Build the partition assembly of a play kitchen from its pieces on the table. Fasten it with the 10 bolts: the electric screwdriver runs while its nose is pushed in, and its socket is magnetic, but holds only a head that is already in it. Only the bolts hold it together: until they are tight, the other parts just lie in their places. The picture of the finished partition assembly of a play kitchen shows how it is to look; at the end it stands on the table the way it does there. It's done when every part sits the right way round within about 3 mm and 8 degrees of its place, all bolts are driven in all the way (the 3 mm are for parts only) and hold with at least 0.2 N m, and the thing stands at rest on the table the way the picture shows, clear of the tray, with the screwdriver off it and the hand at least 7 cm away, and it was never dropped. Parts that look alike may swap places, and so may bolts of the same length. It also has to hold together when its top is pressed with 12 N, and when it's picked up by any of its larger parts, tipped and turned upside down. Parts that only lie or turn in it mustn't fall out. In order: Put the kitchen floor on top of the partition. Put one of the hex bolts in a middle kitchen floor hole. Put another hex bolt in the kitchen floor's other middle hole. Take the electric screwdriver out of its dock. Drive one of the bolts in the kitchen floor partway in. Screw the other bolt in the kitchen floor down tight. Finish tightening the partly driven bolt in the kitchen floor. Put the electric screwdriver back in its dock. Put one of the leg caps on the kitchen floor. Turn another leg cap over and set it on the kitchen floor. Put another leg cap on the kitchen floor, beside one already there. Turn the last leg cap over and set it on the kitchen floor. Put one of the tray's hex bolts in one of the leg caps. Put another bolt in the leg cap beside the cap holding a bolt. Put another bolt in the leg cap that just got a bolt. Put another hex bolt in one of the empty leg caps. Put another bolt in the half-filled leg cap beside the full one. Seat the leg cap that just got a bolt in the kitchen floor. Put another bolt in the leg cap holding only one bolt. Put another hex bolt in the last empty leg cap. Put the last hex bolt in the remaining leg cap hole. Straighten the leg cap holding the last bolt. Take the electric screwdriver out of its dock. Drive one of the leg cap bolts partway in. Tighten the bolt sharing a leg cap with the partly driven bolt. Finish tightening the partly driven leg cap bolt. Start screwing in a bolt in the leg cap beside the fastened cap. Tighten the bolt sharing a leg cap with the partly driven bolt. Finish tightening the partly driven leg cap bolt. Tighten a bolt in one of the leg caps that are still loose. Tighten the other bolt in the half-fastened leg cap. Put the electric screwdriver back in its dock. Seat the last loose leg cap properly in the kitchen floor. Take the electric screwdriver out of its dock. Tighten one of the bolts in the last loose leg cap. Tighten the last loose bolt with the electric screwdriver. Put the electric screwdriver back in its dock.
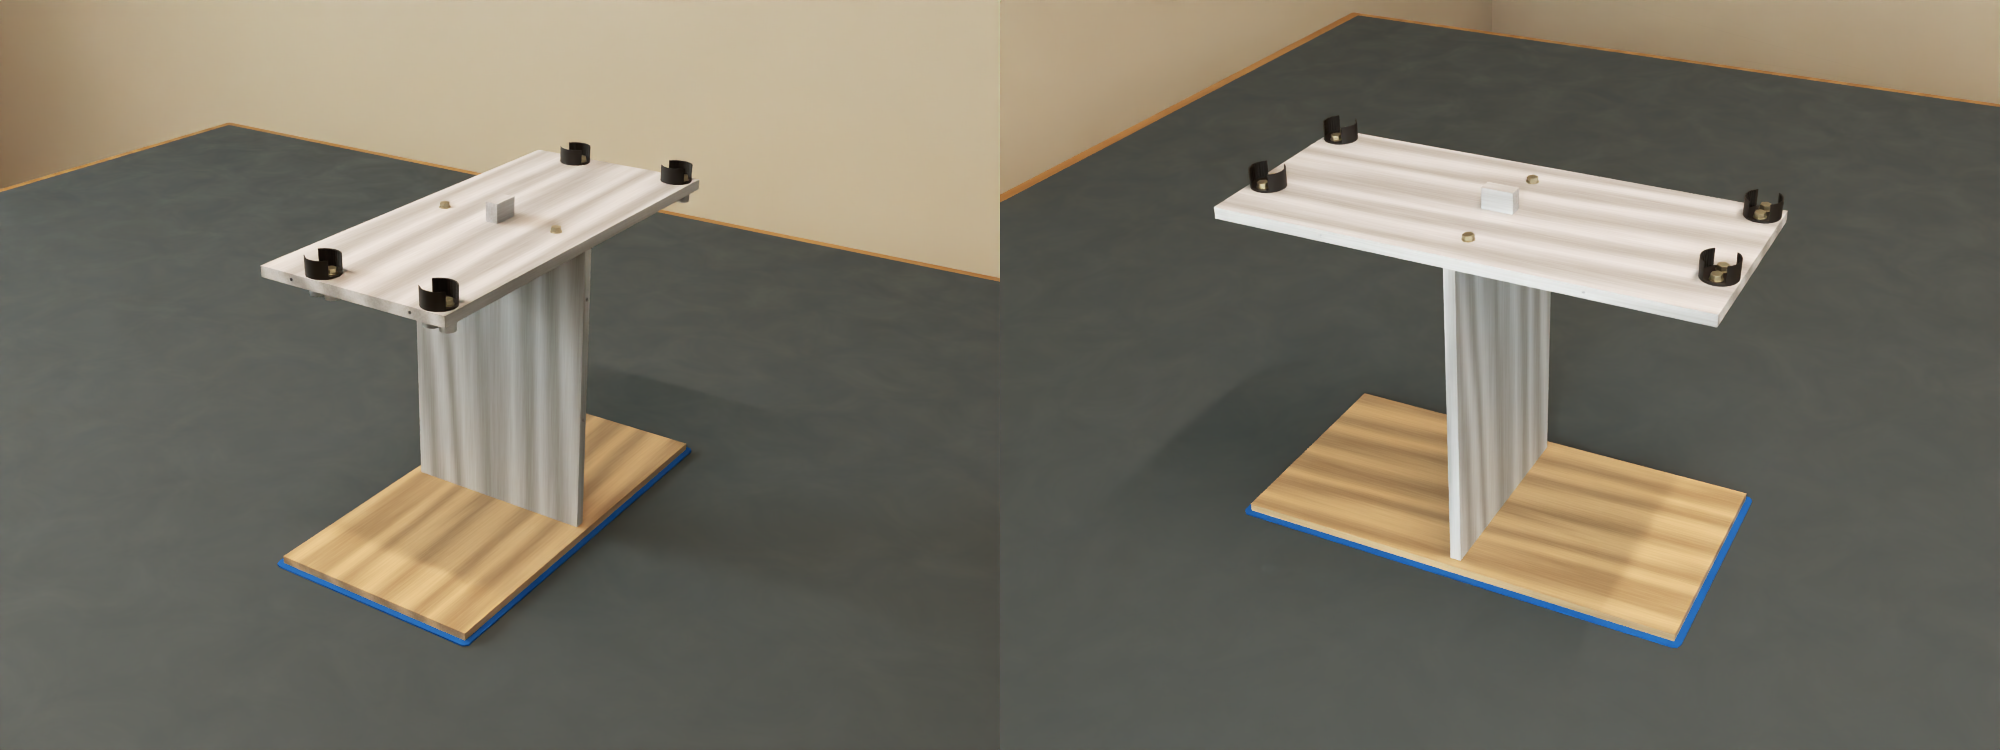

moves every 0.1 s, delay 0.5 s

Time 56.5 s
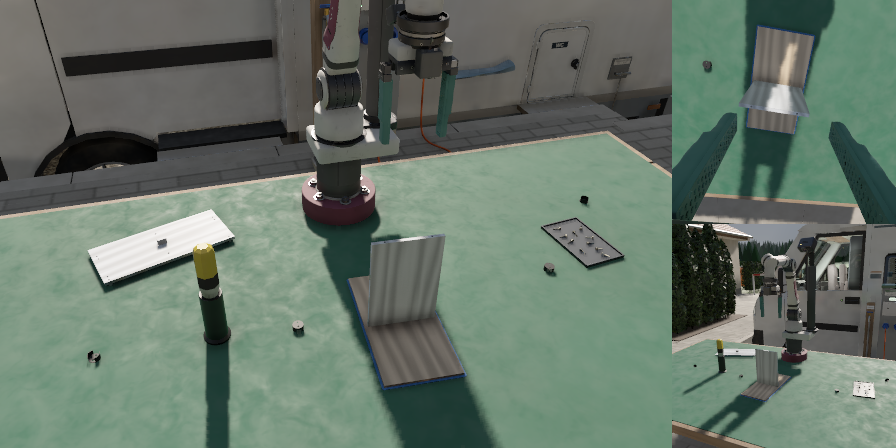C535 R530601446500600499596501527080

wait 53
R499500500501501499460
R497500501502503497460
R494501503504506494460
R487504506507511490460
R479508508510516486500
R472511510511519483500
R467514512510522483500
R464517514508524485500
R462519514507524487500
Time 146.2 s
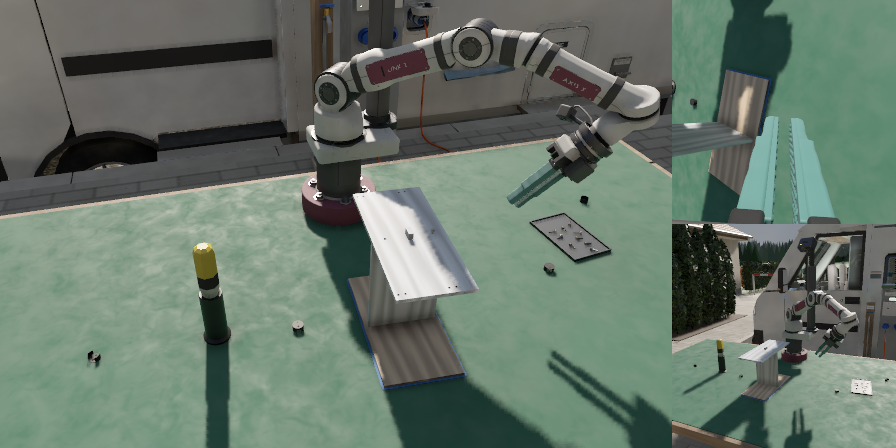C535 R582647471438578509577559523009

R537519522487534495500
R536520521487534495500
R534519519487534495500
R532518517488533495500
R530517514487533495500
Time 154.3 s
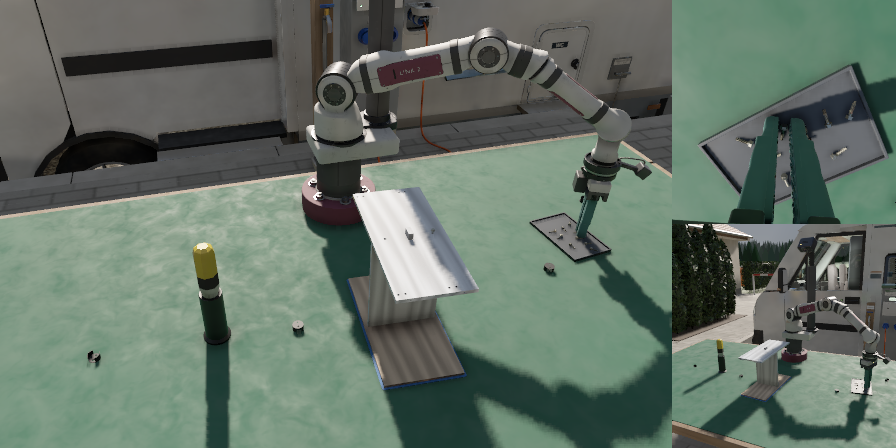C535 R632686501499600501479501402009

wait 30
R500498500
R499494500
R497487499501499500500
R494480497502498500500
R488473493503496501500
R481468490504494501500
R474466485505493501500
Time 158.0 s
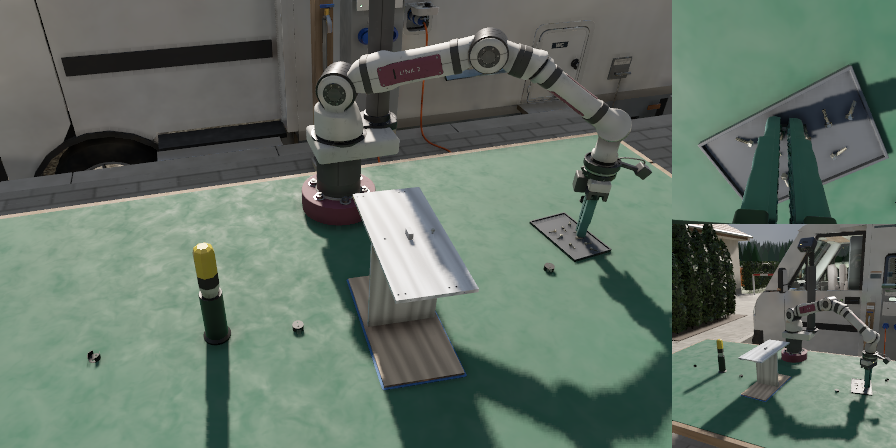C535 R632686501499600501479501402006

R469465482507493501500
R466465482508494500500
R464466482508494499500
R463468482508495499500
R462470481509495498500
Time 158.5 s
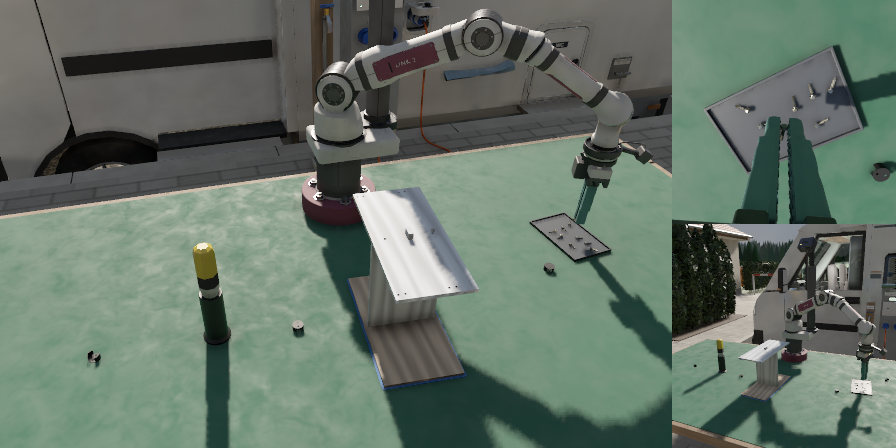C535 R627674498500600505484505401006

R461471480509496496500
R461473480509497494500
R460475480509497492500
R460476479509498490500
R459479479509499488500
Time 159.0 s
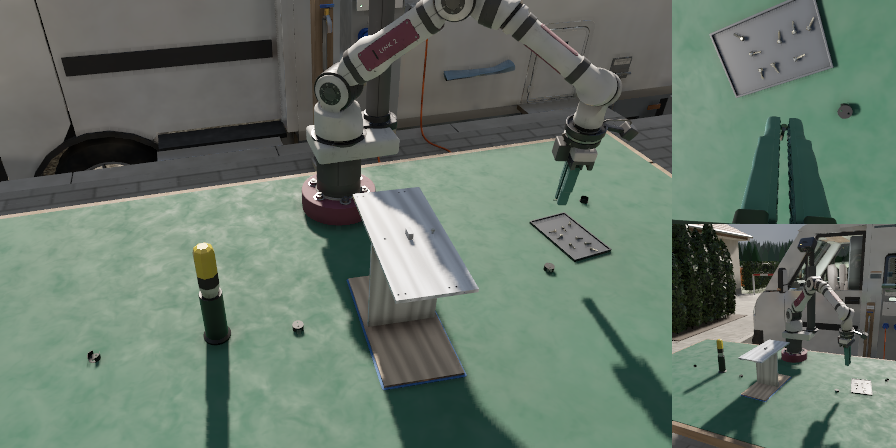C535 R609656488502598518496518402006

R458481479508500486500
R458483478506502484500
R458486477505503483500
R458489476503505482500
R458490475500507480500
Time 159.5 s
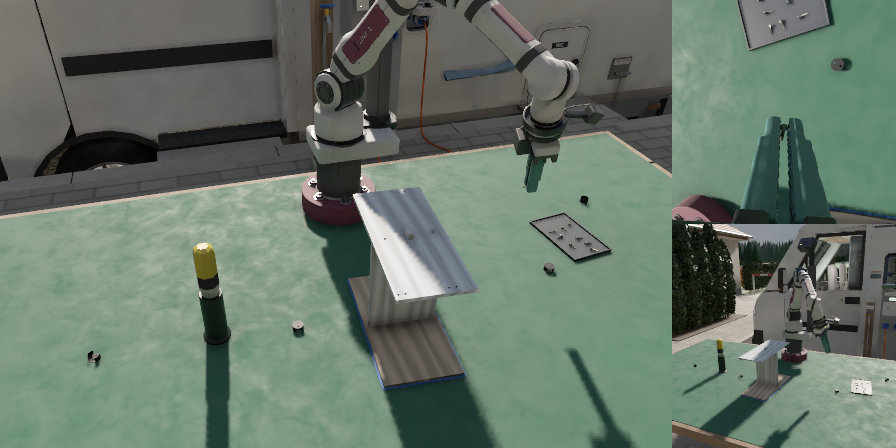C535 R588641477515593534505534406006

R458491473498508479500
R458492471496510478500
R458493470493512478500
R457494470490514478500
R457496470487517479500
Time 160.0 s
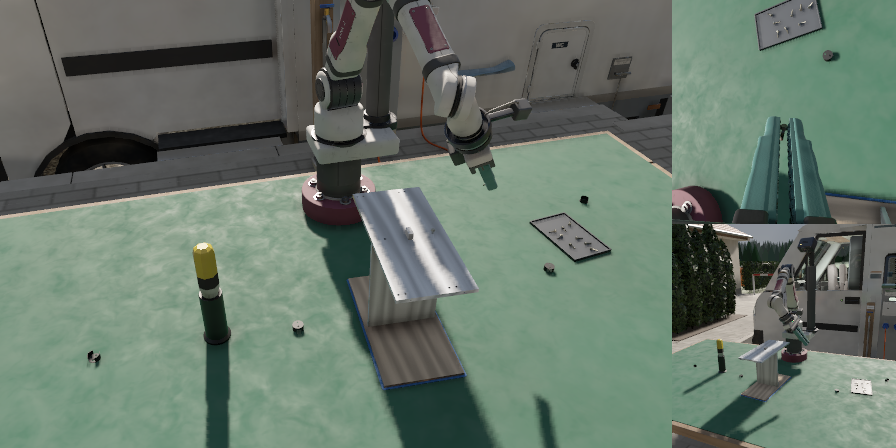C535 R564632464548577541513540409006

R457497469485519480500
R460499469483521481500
R463501471482523483500
R470506478484521487500
R478510485487517491500
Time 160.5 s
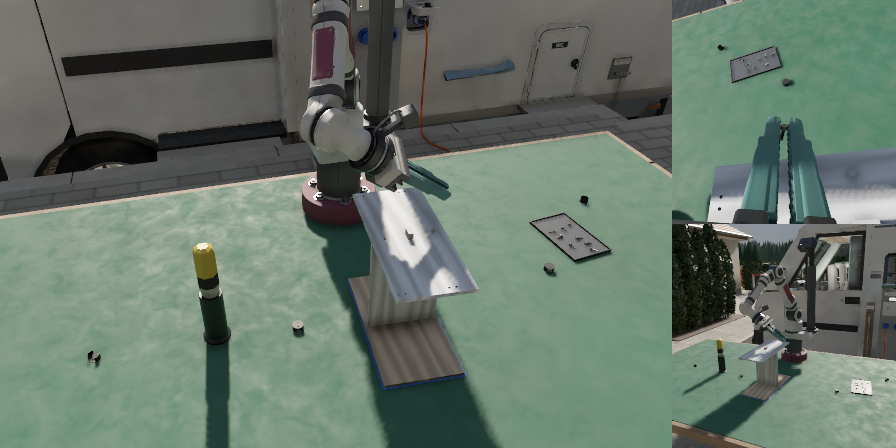C535 R543628450580556522508526404006

R487513491491512495500
R494514495495507498500
R498511498
R499507500
R500504500500500500500
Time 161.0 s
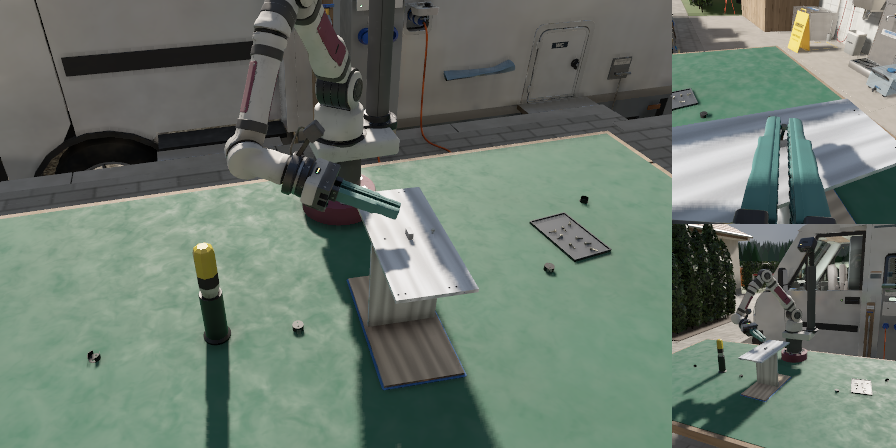C535 R524628435594525476476499403006

R500503500
hold
hold
hold
hold
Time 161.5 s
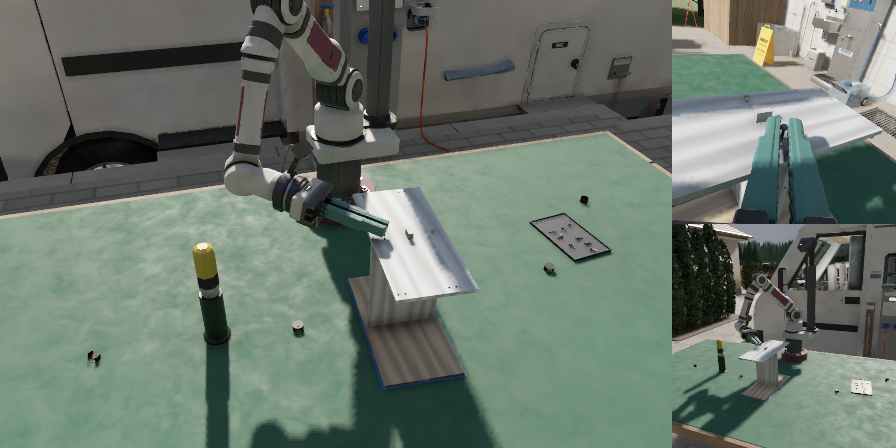C535 R520634432591518463464492407006

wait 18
R501500500
hold
R501500500
hold
hold
hold
hold
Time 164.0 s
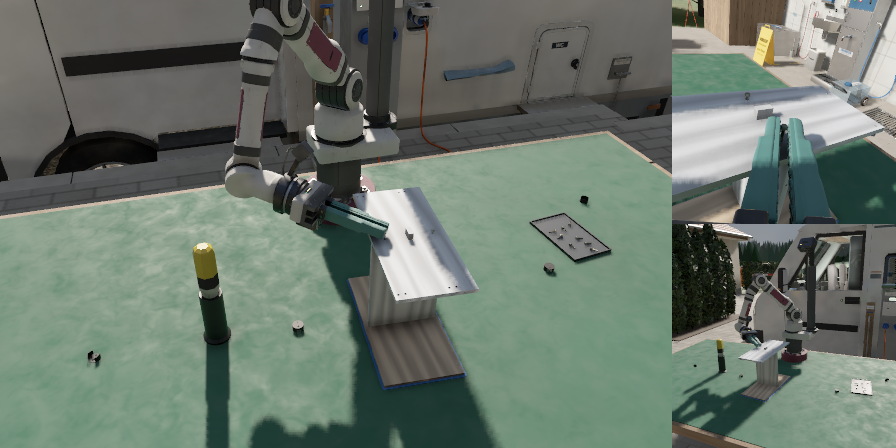C535 R520635432591517463464492407006

hold
hold
hold
hold
hold
hold
R500501500
R500503500
R500503500
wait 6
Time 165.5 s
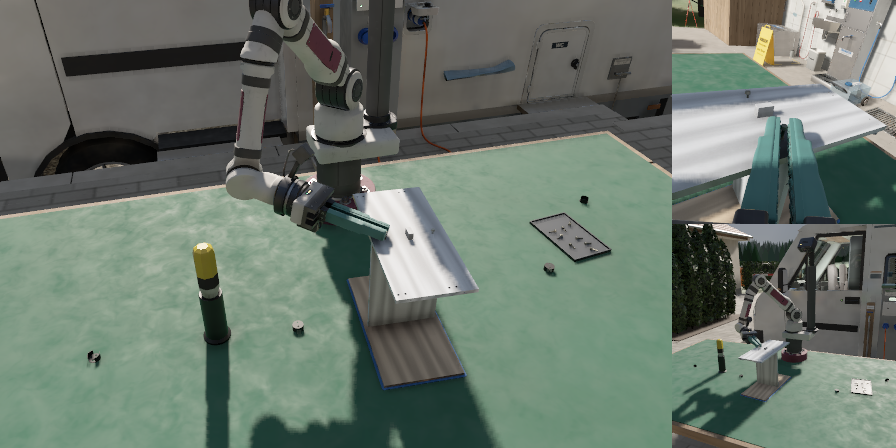C535 R520636432591517463464492407006

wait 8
R500500500500500500514
R500500500500500500504
hold
hold
hold
hold
hold
hold
hold
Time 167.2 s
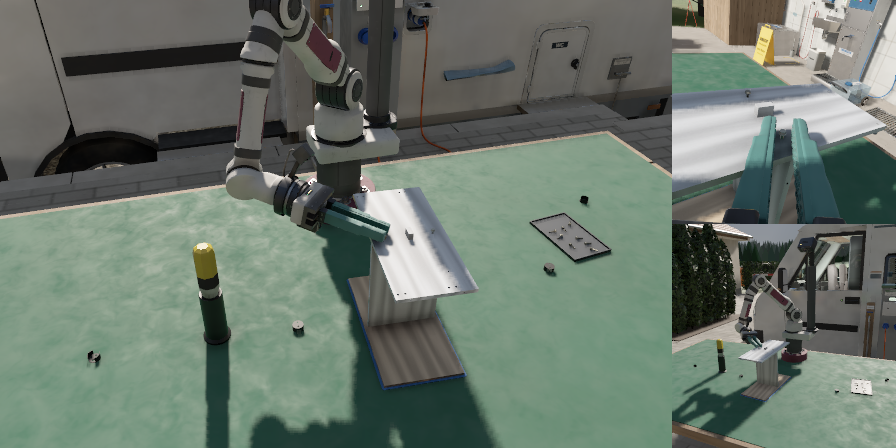C535 R520636432591517463464492407010

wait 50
R500498500
R499496501
R497493502500500501500
R495489502500499503540
R489487504501497509500
R482488506502495515500
R473491509503493522500
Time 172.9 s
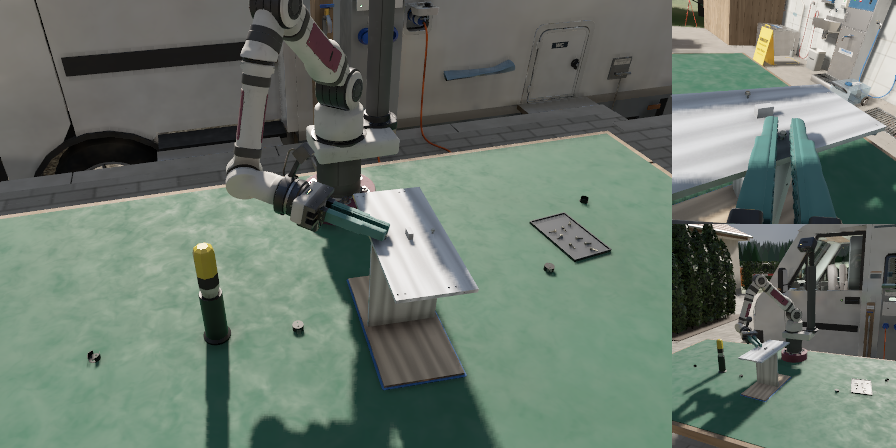C535 R520635432591517463464492407010

R464495512504493527500
R455499513505496529500
R450503514505499529500
R447505513504503526500
R445506512504508522500
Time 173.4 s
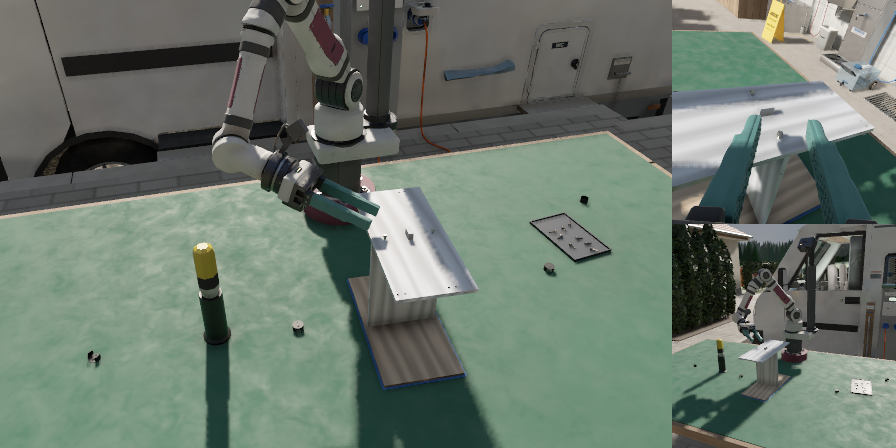C535 R512629435587538470473487405050

R444508509504513516500
R444510507503518510500
R447511505502523503500
R450511503500527498500
R454511500497529493500
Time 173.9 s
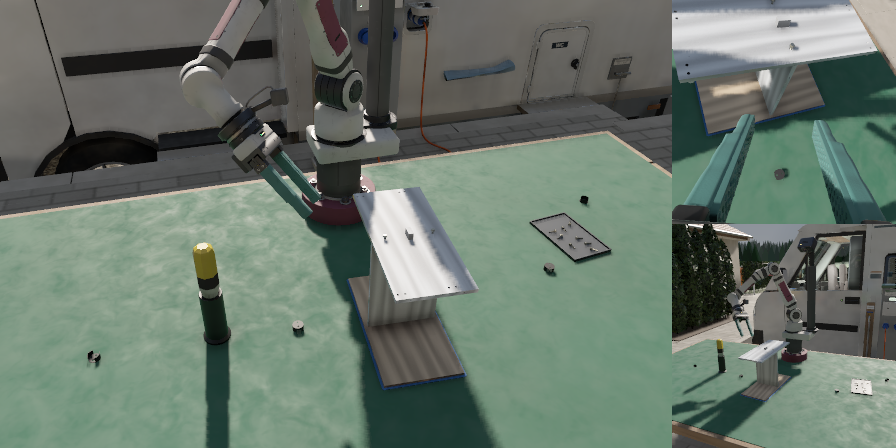C535 R488630441562574474479484404050

R458511498495530488500
R464510495493530485500
R471508492491528484500
R480508488490523485500
R489510485491519488500
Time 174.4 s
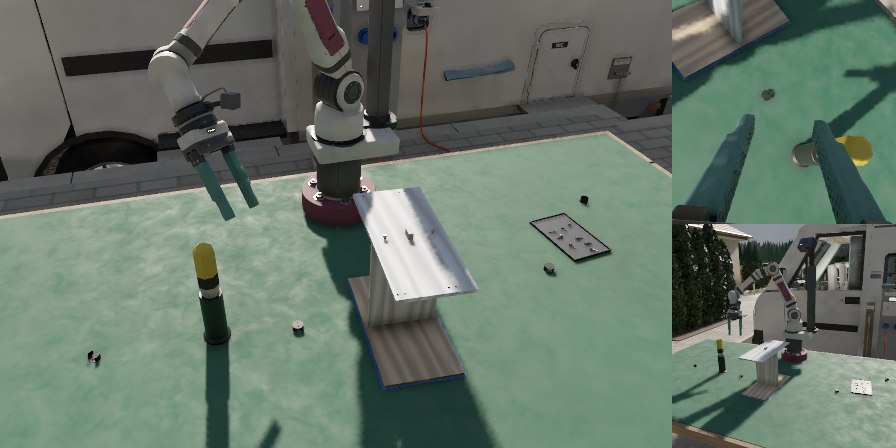C535 R459635444543579456444484419050

R497512483494513492500
R502511483496507495500
R504508486498503498500
R504506490
R503503495
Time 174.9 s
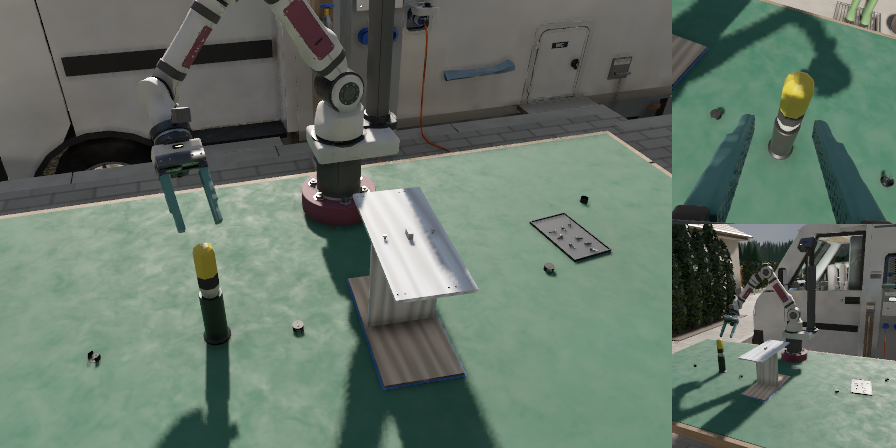C535 R444640439533558425409498458050

hold
R500501500
hold
R500500500
hold
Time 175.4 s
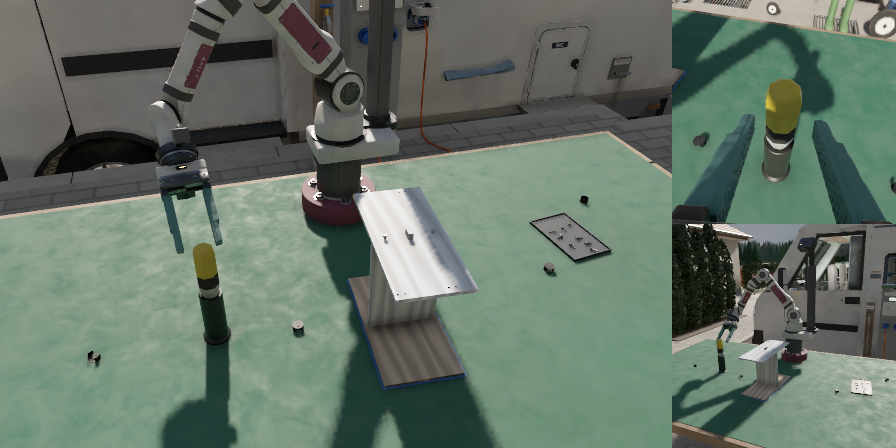C535 R445644433531554421407501464050

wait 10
R501502498
R502505495
R504509490
R506511485
R507511484
R506510486
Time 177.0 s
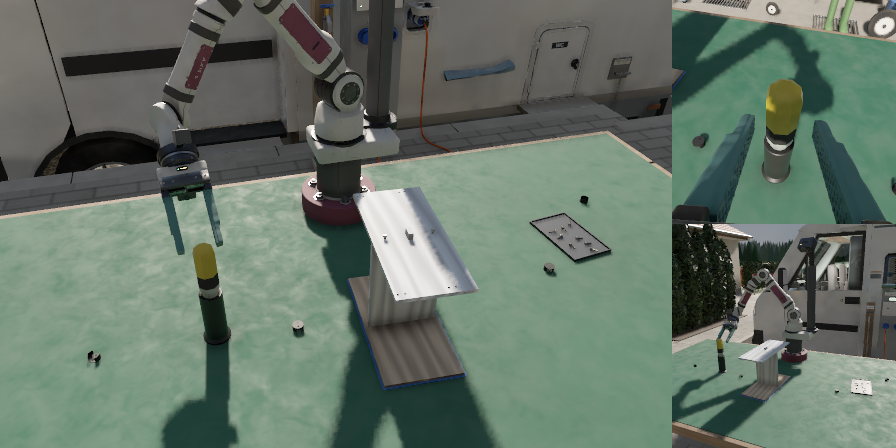C535 R445644433530554421407501464050

R504507490
R502504493
R500502496
hold
hold
